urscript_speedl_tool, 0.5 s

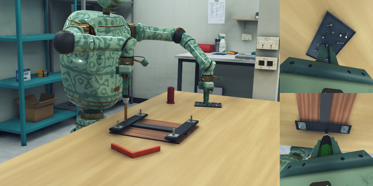R -55 340 1711, 0 100 0, -11 0 -99, 30. L 379 484 2165, 1 100 0, 13 0 -99, 12. Base. Camera 502, 0 20 98, 100 -2 0

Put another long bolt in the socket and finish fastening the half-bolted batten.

speedl(in_tool([0.000, 0.000, 0.000, 0.00, 0.00, 0.00]), a=5) # right
rq_move(254) # right
speedl(in_tool([0.000, 0.000, 0.005, 0.00, 0.00, 0.02]), a=5) # left
rq_move(237) # left
set_base([0.000, 0.000, 0.000])
